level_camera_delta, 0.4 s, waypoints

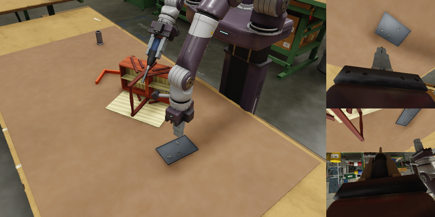R -39 489 919, -37 72 -60, 85 0 -52, 34. L 52 638 633, 0 100 -1, 62 1 78, 2. Base. Camera 802, 0 64 77, 100 0 0

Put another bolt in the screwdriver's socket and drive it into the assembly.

R572506433466473515466 L525431468501564499498
